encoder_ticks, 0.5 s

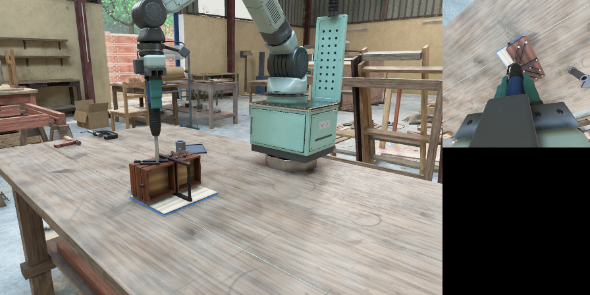R joints -5 39 -16 84 11 59 5, 547 -79 282, 0 0 -100, -32 -95 -1, 31. Camera 1030 668 389, -68 -69 -26, -71 70 -1
1993,2488,1871,3005,2176,2716,2110,31

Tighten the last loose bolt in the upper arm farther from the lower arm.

2003,2494,1871,2971,2174,2744,2106,0
